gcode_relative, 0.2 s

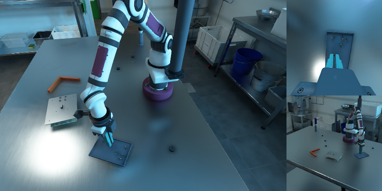R 280 300 34, -5 1 -100, 49 87 -1, 6. Camera 218 646 588, -15 -72 -68, -98 20 0

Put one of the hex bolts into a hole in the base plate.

G91 G1 X14.7 Y-17.1 Z8.9 A-4.6 B-2.7 C-1.9 S0.0
